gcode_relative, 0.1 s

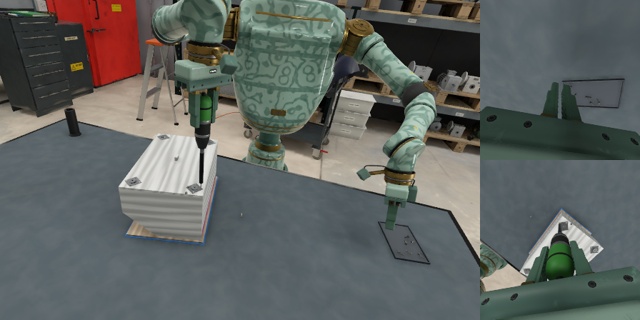R 590 -225 350, 0 0 -100, 77 -64 0, 34. L 580 288 101, 27 9 -96, -85 48 -19, 7. Base. Camera 1129 -148 574, -86 2 -51, -4 99 10

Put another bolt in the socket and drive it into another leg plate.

T1 G91 G1 X-0.1 Y0.1 Z-0.3 A0.0 B0.0 C0.0 S24.9
T2 G91 G1 X3.9 Y15.6 Z-11.2 A4.1 B0.0 C-1.1 S8.8
